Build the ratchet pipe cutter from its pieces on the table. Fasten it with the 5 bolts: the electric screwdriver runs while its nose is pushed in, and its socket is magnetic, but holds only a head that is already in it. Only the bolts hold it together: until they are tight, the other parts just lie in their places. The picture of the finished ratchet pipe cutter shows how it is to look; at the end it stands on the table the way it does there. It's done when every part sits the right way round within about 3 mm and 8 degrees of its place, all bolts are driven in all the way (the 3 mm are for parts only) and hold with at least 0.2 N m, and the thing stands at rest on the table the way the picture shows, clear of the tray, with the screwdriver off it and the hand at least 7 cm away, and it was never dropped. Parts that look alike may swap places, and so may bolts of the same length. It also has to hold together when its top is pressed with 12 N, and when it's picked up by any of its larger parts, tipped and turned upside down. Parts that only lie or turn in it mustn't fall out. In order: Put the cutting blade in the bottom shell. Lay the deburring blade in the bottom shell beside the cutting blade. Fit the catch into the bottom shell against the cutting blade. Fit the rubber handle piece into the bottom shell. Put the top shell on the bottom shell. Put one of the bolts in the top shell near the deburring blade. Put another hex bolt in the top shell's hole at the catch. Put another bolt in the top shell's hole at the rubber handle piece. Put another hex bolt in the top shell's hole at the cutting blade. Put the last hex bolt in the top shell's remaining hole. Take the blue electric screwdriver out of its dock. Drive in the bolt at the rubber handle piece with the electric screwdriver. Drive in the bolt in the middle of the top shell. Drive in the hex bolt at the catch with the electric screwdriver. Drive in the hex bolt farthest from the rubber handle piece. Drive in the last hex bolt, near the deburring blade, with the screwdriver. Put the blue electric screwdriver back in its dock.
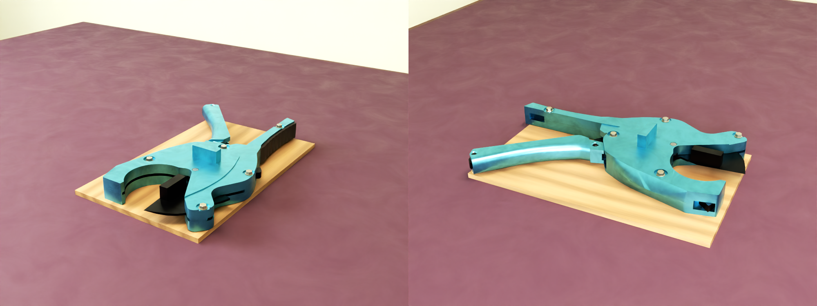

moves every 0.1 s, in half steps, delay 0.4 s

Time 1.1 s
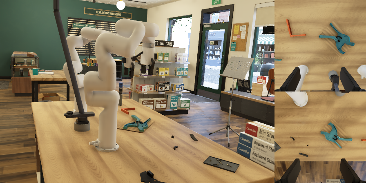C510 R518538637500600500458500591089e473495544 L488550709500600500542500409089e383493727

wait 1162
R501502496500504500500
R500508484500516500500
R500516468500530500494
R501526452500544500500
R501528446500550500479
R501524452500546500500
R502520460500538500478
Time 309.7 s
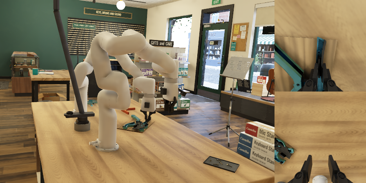C510 R551585607500600500542500409040e467494549 L526624689500600501596501473011e441505711

hold
hold
hold
hold
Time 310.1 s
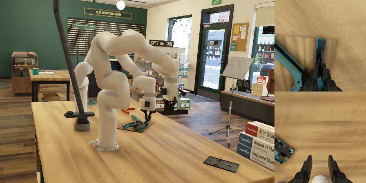C510 R551585607500600500542500409040e467494549 L526622689499600501596501473011e441504711

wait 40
L500500502502500498500
L501500504508500497500
L502498502508500497500
L500498500
L500500502
hold
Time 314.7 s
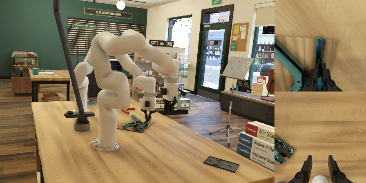C510 R551585607500600500542500409040e467494549 L526622689500600501596500473011e440504711

hold
hold
hold
hold
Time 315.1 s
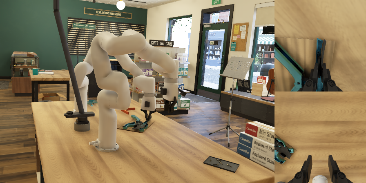C510 R551585607500600500542500409040e467494549 L527622690501600505596500473011e440504710

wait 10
L498500500
L496502501
L496504501
L498506502
L498508502
hold
hold
L500504502
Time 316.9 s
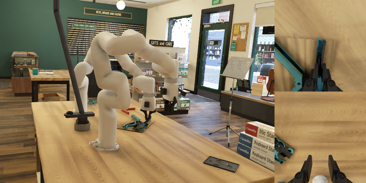C510 R551585607500600500542500409040e467494549 L526622690502600505596500473011e440504710

hold
L498504500
L498504500
hold
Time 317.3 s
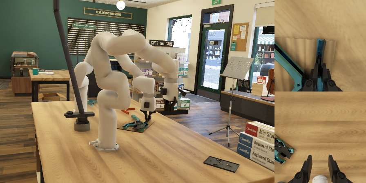C510 R551585607500600500542500409040e467494549 L526623690502600505596500473011e440504710

hold
hold
hold
hold
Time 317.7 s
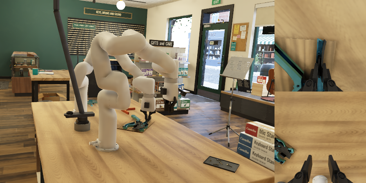C510 R551585607500600500542500409040e467494549 L526623690502600505596500473011e440504710

Le507502523
hold
L500504502
hold
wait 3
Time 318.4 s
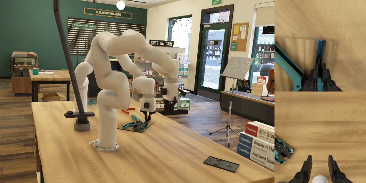C510 R551585607500600500542500409040e467494549 L526624690502600505596500473011e441504712

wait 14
L498502500
L497502495
L497500494
hold
hold
hold
hold
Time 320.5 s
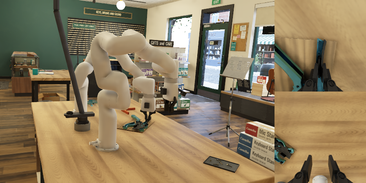C510 R551585607500600500542500409040e467494549 L526624690501600505596500473011e441504713

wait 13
L498502498498500502500
L498504498492500503500
L498504500490500503500
L498506500
hold
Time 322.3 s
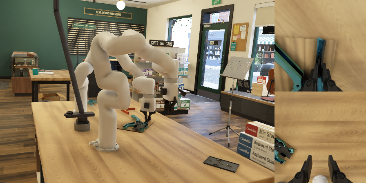C510 R551585607500600500542500409040e467494549 L526624689501600505596500473011e441505712

hold
L498506500498500502500
hold
hold
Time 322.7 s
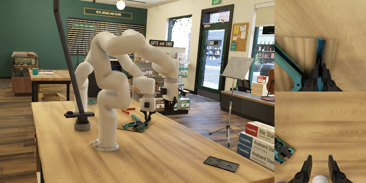C510 R551585607500600500542500409040e467494549 L526624689501600501596500473011e441504714

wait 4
Le508504515
hold
hold
hold
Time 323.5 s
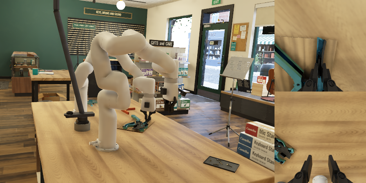C510 R551585607500600500542500409040e467494549 L526624689500600500596500473011e442504714

hold
hold
hold
hold
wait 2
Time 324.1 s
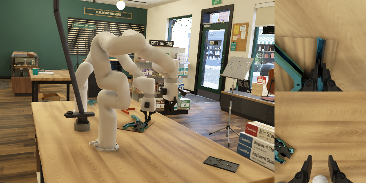C510 R551585607500600500542500409040e467494549 L526624689500600500596500473011e442505716

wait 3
L500504498
L500500498
L502496498
L503490496
hold
hold
L502498500
hold
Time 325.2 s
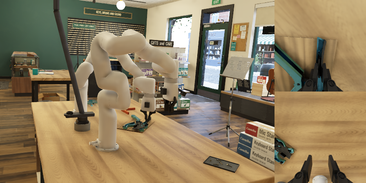C510 R551585607500600500542500409040e467494549 L526623689499600500596501473011e442505716

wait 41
L502498500506498497500
L504498503511498493500
L500500502509498495500
L496504501
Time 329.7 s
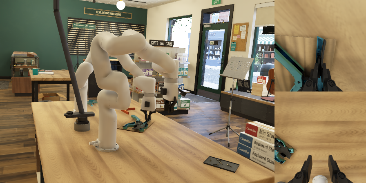C510 R551585607500600500542500409040e467494549 L526622689499600500596500473011e442504716

L498500500502500500500
hold
L500500500
hold
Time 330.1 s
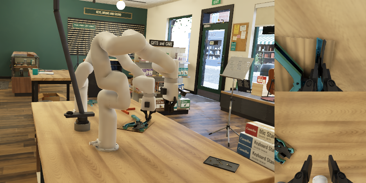C510 R551585607500600500542500409040e467494549 L526622689502600505597499474011e441504714

hold
hold
hold
hold
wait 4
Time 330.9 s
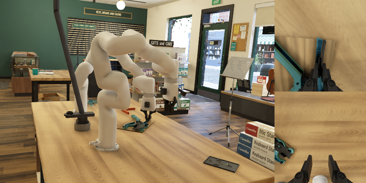C510 R551585607500600500542500409040e467494549 L526622689502600506597499474011e441504714

hold
hold
hold
hold
L498502502
L496504501
L496506501
L498506502
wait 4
L498508502
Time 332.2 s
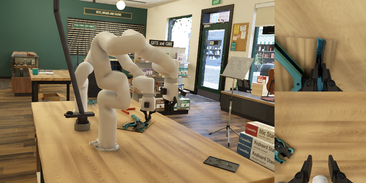C510 R551585607500600500542500409040e467494549 L526622689503600505597499474011e441504714

hold
L498506502
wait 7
Le508504517
hold
hold
hold
hold
hold
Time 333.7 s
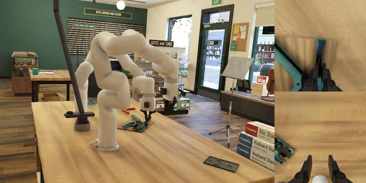C510 R551585607500600500542500409040e467494549 L526622689503600505597499474011e441504716

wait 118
L496504499
hold
hold
hold
hold
hold
hold
hold
hold
hold
hold
L496506499
hold
hold
hold
hold
hold
hold
Le504502513
hold
L496504501
hold
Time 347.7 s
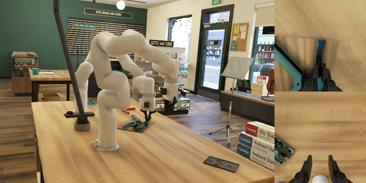C510 R551585607500600500542500409040e467494549 L526622689503600505597499474011e441504716

hold
hold
hold
hold
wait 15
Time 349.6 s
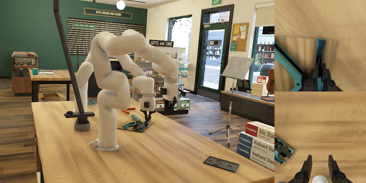C510 R551585607500600500542500409040e467494549 L526622689503600505596499474011e442504718

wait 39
L496504501
hold
L494506501
hold
hold
hold
hold
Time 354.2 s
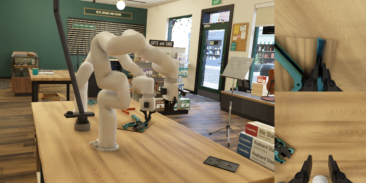C510 R551585607500600500542500409040e467494549 L526623689503600506596498473011e442504718

L496506501
hold
L496506501
hold
L496506501
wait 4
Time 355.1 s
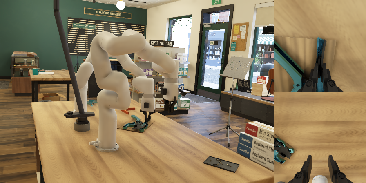C510 R551585607500600500542500409040e467494549 L526623689503600506596498474011e442505718

hold
hold
Le505502511
hold
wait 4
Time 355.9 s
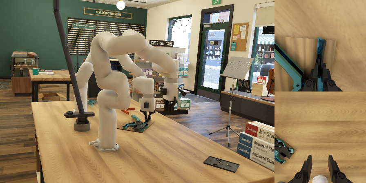C510 R551585607500600500542500409040e467494549 L526623689503600506596498473011e442505719

hold
hold
hold
hold
hold
hold
hold
hold
L496504501
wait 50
L496504501
hold
L496506501
hold
L496504499
L496504499
hold
hold
L496506499
hold
L496504499
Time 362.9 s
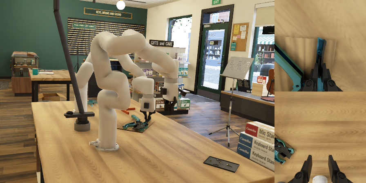C510 R551585607500600500542500409040e467494549 L526624689503600506596499474011e443505719

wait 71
L496504497
L496502497
L497502495
hold
hold
hold
hold
hold
hold
Le503502506
hold
hold
hold
hold
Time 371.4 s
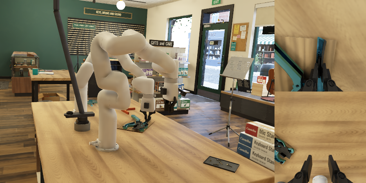C510 R551585607500600500542500409040e467494549 L526624689503600506597499474011e443505719

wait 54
L498504498
L498506498498500502500
L498506500495500503500
L498508500494500503500
hold
L498508500496500501500
L498506498496500501500
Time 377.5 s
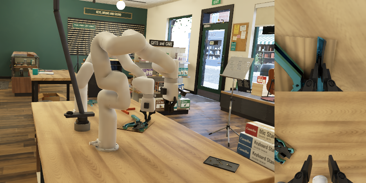C510 R551585607500600500542500409040e467494549 L526624689502600505597499474011e443505720

hold
L498506498498498500500
hold
hold
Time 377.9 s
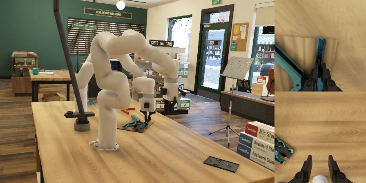C510 R551585607500600500542500409040e467494549 L526624689501600500596499474011e444506722

hold
hold
hold
hold
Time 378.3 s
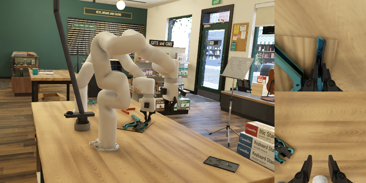C510 R551585607500600500542500409040e467494549 L526624689501600500597499474011e443506722

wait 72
L498506500500500502514
L496504499500500502506
L496502499498500500509
L498502500
L500498498
L500480500
L500456502
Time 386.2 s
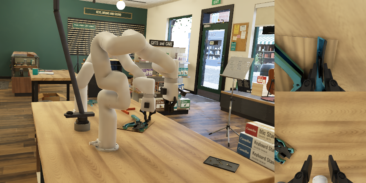C510 R551585607500600500542500409040e467494549 L525624689500600499597500474018e443506722

L497440508500496500500
L481444518500492502500
L462460541500480500500
L445482561500470500504
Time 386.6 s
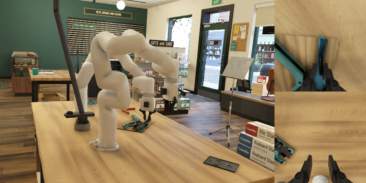C510 R551585607500600500542500409040e467494549 L525621689501600499597499474020e442505722

L434494572498466502500
L432494571498464500506
L428498571500464502500
L429498575500464502500
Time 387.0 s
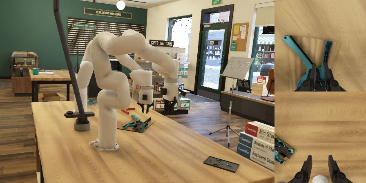C510 R551585607500600500542500409040e467494549 L517611697501600499599499488021e429497722

L431496577498464502500
L431498573498466502500
L433496574500466500500
L431496573500466502500
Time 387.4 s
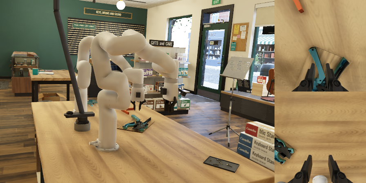C510 R551585607500600500542500409040e467494549 L504610711501600498599499511027e417493720

L432496571498466502500
L429498573498466502500
L428498571500466502500
L430498571500466502500
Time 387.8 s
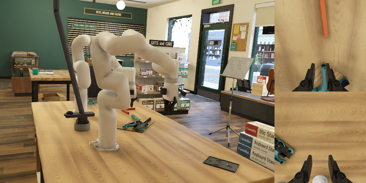C510 R551585607500600500542500409040e467494549 L487609729501600497592500540026e400491714

L434498572500466502500e476508472
L431498573500464502500
L434496572500466502500
L431496575500466502500
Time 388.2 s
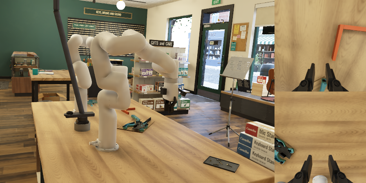C510 R551585607500600500542500409040e467494549 L472609745502600496578501562026e389492709

L433496576500466502500
L431496577500466502500
L431494577499464504500
L431494575499464504500
